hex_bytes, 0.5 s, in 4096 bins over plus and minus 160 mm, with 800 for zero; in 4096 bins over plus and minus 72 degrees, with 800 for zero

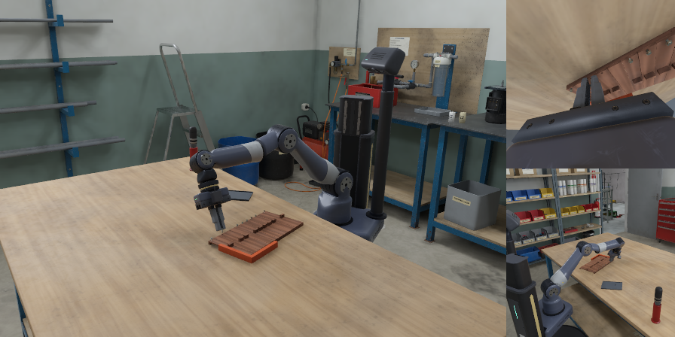R -106 626 1357, 28 87 -39, 82 -1 57, 6. Base. Camera 660, 0 30 95, 100 0 0

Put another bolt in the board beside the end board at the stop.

7EB7FC82F8067F67FDF45800800800
